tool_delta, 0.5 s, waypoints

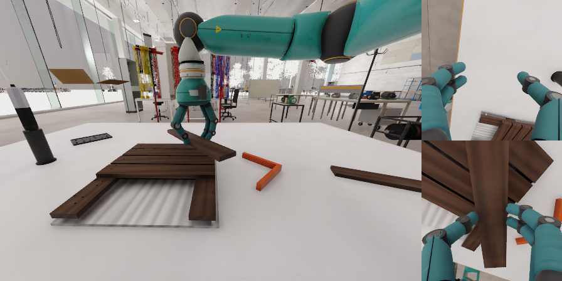R -39 123 362, 1 100 0, 81 -1 59, 40, tips 0 -29 144, 12 29 146, -12 29 146. L -576 62 152, 0 100 0, -23 0 97, 79, tips 0 49 145, 12 -48 147, -12 -48 146. Base. Head -30 20. Camera 230, 0 34 94, 100 0 0

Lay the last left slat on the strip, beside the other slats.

R461400497501500432485t500530489i500476493m500476493 L500500500500500500501t500500500i500500500m500500500 B500500500
